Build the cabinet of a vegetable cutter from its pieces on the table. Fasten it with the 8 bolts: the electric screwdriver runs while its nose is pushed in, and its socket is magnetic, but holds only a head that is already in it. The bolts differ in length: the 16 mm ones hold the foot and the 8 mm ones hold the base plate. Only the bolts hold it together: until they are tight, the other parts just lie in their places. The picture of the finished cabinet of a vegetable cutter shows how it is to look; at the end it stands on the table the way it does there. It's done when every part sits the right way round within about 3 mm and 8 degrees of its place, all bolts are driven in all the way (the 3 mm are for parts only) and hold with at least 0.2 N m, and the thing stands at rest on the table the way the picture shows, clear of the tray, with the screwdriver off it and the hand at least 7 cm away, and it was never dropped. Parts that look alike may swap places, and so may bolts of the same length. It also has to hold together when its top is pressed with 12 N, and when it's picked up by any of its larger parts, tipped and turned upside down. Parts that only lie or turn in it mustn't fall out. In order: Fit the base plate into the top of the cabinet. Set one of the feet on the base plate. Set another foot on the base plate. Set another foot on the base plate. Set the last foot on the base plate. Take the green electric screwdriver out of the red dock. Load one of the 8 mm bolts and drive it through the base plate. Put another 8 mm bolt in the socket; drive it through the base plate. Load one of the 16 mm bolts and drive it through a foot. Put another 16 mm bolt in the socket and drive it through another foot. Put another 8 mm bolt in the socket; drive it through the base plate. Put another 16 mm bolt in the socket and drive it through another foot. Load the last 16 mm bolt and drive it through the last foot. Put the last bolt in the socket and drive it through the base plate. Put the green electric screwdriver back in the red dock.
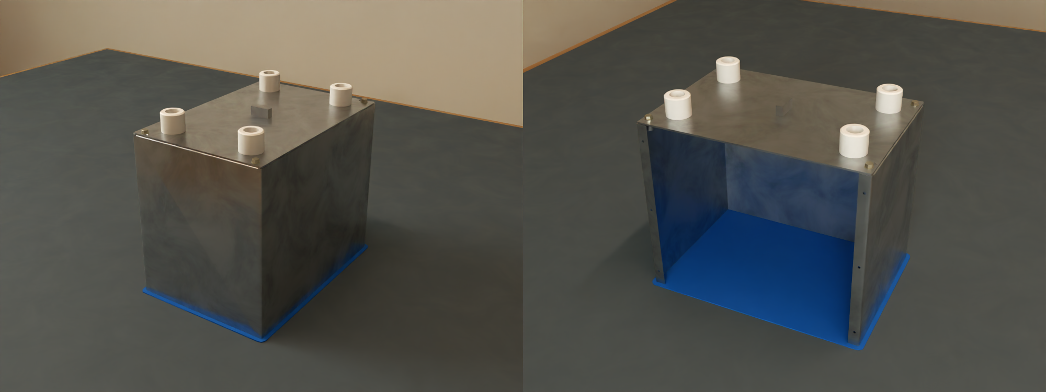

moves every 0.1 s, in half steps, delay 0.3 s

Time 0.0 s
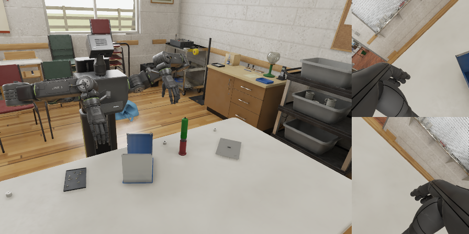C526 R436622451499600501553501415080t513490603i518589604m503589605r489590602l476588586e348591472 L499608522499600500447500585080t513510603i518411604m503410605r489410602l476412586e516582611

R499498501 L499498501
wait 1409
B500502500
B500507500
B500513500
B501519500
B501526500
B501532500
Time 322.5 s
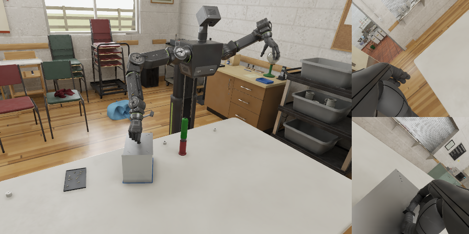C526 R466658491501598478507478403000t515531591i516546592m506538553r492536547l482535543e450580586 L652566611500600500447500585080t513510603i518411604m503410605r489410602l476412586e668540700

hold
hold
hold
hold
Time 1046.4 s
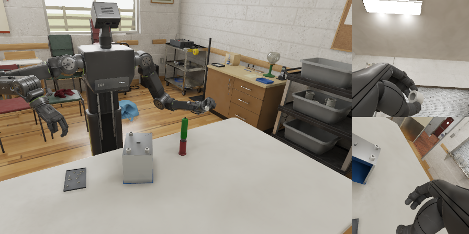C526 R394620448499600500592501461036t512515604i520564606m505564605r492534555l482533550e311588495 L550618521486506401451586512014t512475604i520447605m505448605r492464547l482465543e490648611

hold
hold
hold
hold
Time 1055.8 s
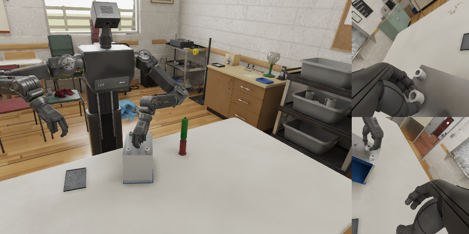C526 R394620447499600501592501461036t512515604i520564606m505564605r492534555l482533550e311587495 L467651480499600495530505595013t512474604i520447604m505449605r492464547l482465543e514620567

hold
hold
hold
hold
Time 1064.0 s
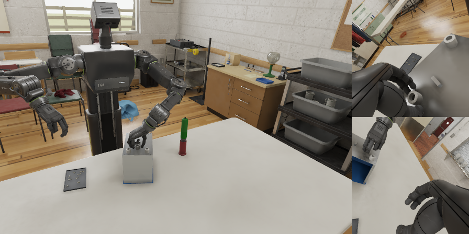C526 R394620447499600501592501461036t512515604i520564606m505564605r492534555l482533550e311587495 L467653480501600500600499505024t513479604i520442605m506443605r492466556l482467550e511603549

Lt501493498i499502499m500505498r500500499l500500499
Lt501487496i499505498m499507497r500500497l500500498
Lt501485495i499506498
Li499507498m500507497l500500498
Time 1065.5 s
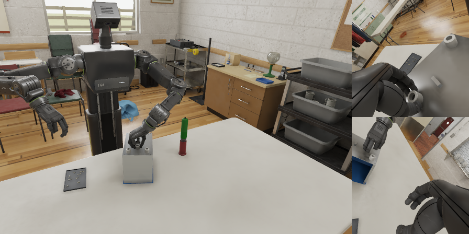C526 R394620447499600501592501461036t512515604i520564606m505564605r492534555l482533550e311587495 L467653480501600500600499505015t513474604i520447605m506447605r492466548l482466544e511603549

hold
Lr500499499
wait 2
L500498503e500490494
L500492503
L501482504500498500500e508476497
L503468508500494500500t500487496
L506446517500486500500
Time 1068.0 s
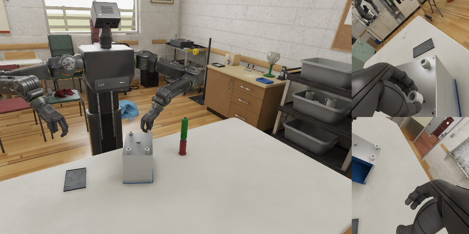C526 R394620447499600501592501461036t512515604i520564606m505564605r492534555l482533550e311587495 L475649512500600501574500567014t512474604i520447605m506447605r492464547l482465543e533596588

hold
hold
L500500503499498499500
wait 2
L500498503500500500500m499508497
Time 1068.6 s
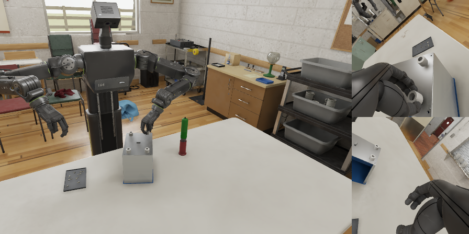C526 R394620448499600501592501461036t512515604i520564606m505564605r492534555l482533550e311587495 L475651512500600501574500568014t512474604i520447605m506447605r492464547l482465543e532597588

hold
hold
Lm500507497
hold
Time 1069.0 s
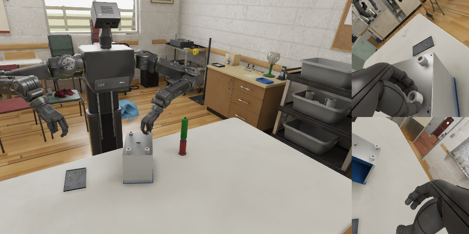C526 R394620448499600501592501461036t512515604i520564606m505564605r492534555l482533550e311587495 L475651512500600500573500568014t512474604i520447605m506447605r492464547l482465543e532597589

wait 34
L500500503
L500502503499500501500
L500504503497500503500
L500508503
L500508503496500501500
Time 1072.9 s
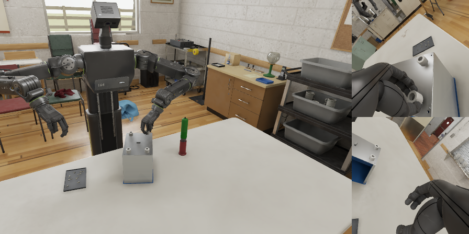C526 R394620448499600501592501461036t512515604i520564606m505564605r492534555l482533550e311587495 L475651512500600500573500568014t512474604i520447605m505447605r492464547l482465543e532597588

L500508503
L500508503
hold
hold
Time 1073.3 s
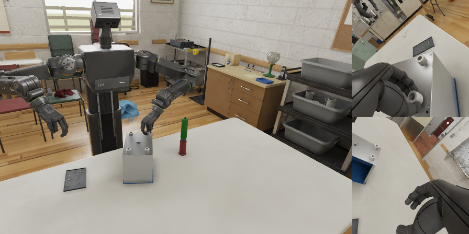C526 R394620448499600501592501461036t512515604i520564606m505564605r492534555l482533550e311587495 L475652512499600499573501568014t512474604i520447605m505447605r492464547l482465543e532598589

hold
hold
hold
hold
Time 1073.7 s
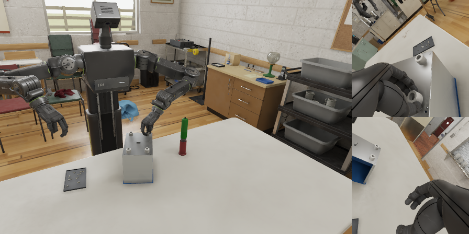C526 R394620447499600501592501461036t512515604i520564606m505564605r492534555l482533550e311587495 L475653512499600498573502568014t512474604i520447605m505447605r492464547l482465543e532598589

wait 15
Lt501488497
hold
hold
hold
hold
hold
hold
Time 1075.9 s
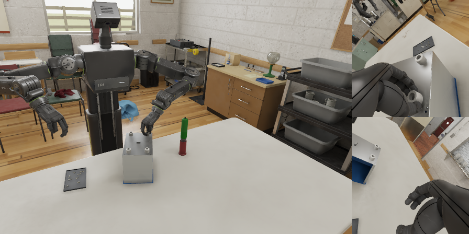C526 R394620447499600501592501461036t512515604i520564606m505564605r492534555l482533550e311587495 L475653512499600498573502568014t512474604i520447605m505447605r492464547l482465543e532598589

hold
hold
hold
Lm499507498
hold
hold
hold
Lt501488496
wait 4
Li499507498
hold
hold
hold
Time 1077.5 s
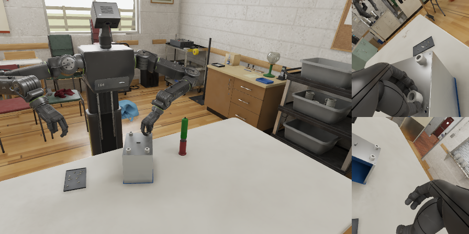C526 R394620447499600501592501461036t512515604i520564606m505564605r492534555l482533550e311587495 L475653512499600498573502568014t512474604i520447605m504447605r492464547l482465543e532598590

hold
hold
Lm501507497
hold
hold
hold
Lt500488496
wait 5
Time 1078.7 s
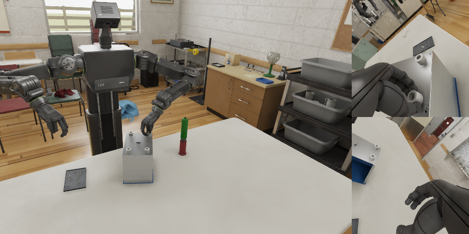C526 R394620447499600501592501461036t512515604i520564606m505564605r492534555l482533550e311587495 L475653512499600498573502568014t512474604i520447605m505447605r492464547l482465543e532598589

Lt501488497
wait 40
Lt502488496
hold
hold
hold
hold
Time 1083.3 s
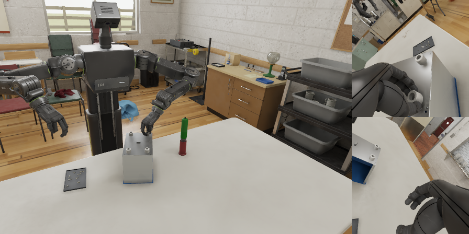C526 R394620447499600501592501461036t512515604i520564606m505564605r492534555l482533550e311587495 L475653512499600498573502568014t512474604i520447605m505447605r492464547l482465543e532598589

Lt501490497i499506498m499506497
Lt500496499i500502499m500502499
Lt500501500i500499500m500499500
Lt500501500i500499500
Lt500502500i500498500m500498500
Lt500502500i500498500m500498500
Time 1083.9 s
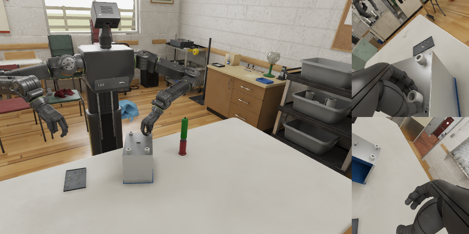C526 R394620447499600501592501461036t512515604i520564606m505564605r492534555l482533550e311587495 L475653512499600498573502568015t513475604i520447605m505447605r492464547l482465543e532598589

Lt500505500i500495500m500494500r500500501l500500501
Lt500507500i500493500m500492500r500501503l500501503
Lm500494500l501502503
Lr500502505l501502505
Lr500500503
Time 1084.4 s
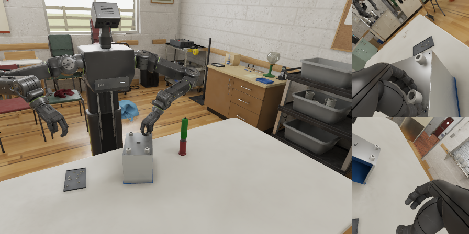C526 R394620447499600501592501461036t512515604i520564606m505564605r492534555l482533550e311587495 L475653512499600498573502568024t513479604i520442605m505442605r492464547l481465543e532598590

Lr500500503
Lr500500502
Ll500500502
L500496503r500500502
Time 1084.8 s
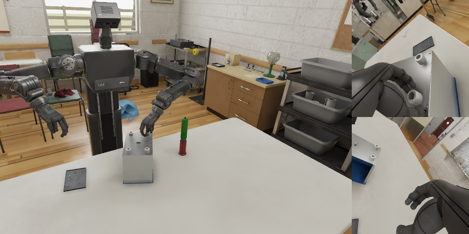C526 R394620448499600501592501461036t512515604i520564606m505564605r492534555l482533550e311587495 L475653512499600498573502568033t513483604i520437605m505437605r492465552l482467548e532598590

L500488503
L500476503r500500501
L500456503r500501501
L500436503
L500416503
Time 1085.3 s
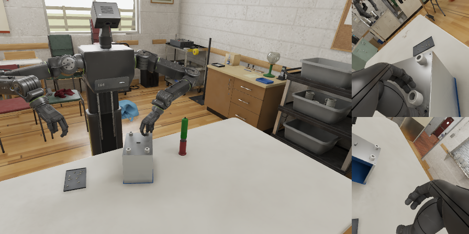C526 R394620447499600501592501461036t512515604i520564606m505564605r492534555l482533550e311587495 L475652512499600498573502568033t513484604i520437605m505437605r492465555l482467550e532598590

L499408504
L499422504
L499446504
L500474503
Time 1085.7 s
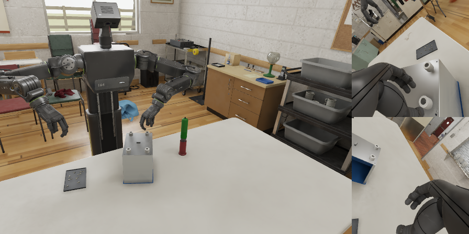C526 R394620448499600501592501461036t512515604i520564606m505564605r492534555l482533550e311587495 L475642512499600498573502568033t513484604i520437605m505437605r492466556l482467550e533595590

L501488501
hold
hold
hold
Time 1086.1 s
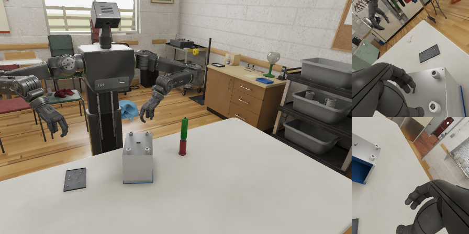C526 R394620448499600501592501461036t512515604i520564606m505564605r492534555l482533550e311587495 L475633513499600498573502568033t513484604i520437605m505437605r492466556l482467550e534591590

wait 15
Lt500505501i499496501m500496500
L501500504500500503500t500510501i499490501m500490500
L509500506501498507500t500515500i500485500m500485500
L520502511502492516500t500518500i500483500m500483500
L533502515500488523500t500518498i500485499m500482499
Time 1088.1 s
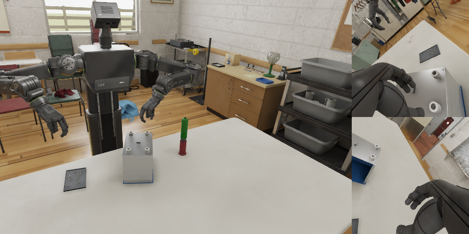C526 R394620448499600501592501461036t512515604i520564606m505564605r492534555l482533550e311587495 L475633512499600498573502568035t513484604i520437605m505437605r492466556l482467550e534590590

L545500522500482534500
L557498528500480540500i500494499m500493500
L567496532502478544500
L571492536500478545500
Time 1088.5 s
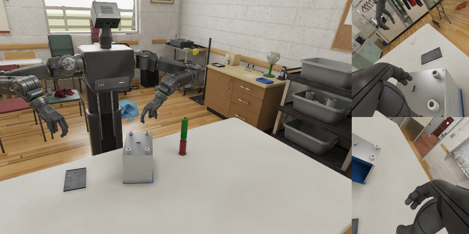C526 R394620447499600501592501461036t512515604i520564606m505564605r492534555l482533550e311587495 L478633514490599499570508571079t512506604i520415605m505415605r492466556l482467550e534591594

L575488538500478545500t500501500
L578486540500478545500
L582486542502476544500
L584486543502476544500
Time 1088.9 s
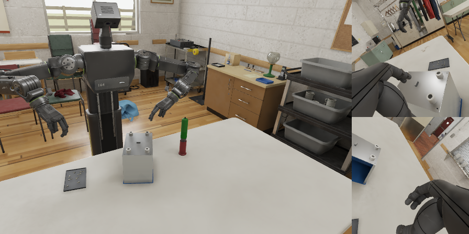C526 R394620448499600501592501461036t512515604i520564606m505564605r492534555l482533550e311587495 L486633518469595497559521578080t512510603i520412605m505410605r492466556l482467550e534592607

L584486543503478545500
L584486543502478547500
L584488540502478547500
L580492539500478545500
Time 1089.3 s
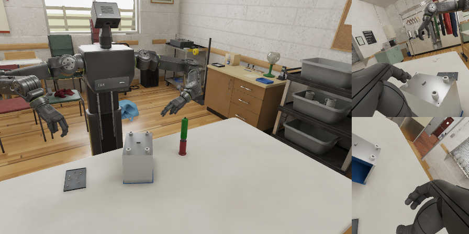C526 R394620448499600501592501461036t512515604i520564606m505564605r492534555l482533550e311587495 L501630525444583491538535586080t512511603i520413605m505410606r492466556l482467550e532590619

L570496535500480540500e489522520
L561500532500482537500e485542519
L557506531502482535500e479560519
L560512533502482538500e475570517
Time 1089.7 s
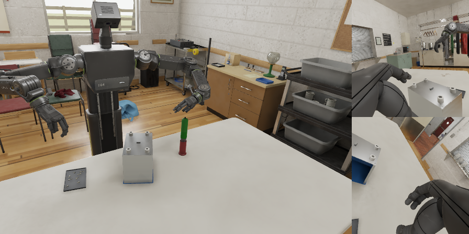C526 R395619448499600500592501461036t512515604i520564606m505564605r492534555l482533550e311587495 L514627531426566484517541589080t512511603i520413605m505410606r492466556l482467550e531589625

L561520535503480542500e472578514
L557530533503478545500
L550540532502478547500
L543552528500478545500
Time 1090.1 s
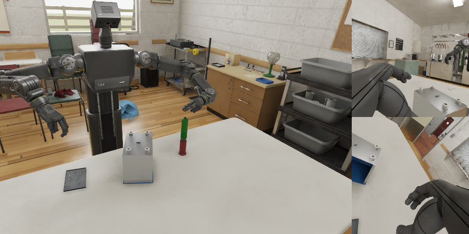C526 R394620448499600501592501461036t512515604i520564606m505564605r492534555l482533550e311587495 L524628536416549476499543590080t512511603i520413605m505410606r492466556l482467550e528596629

L536564524500478545500
L526576520502478547500
L516586513503478545500e446592478
L504594507502478544500e439596471
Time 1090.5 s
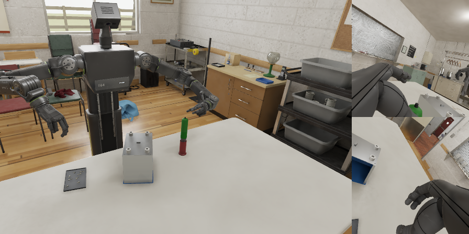C526 R395619448499600500592501461036t512515604i520564606m505564605r492534555l482533550e311588495 L531632540411530466479539590080t512511603i520413605m505410606r492466556l482467550e523609630

L496592499502482538500e436592465
L484578493502486530500
L480558489502490521500e454556472
L482534490
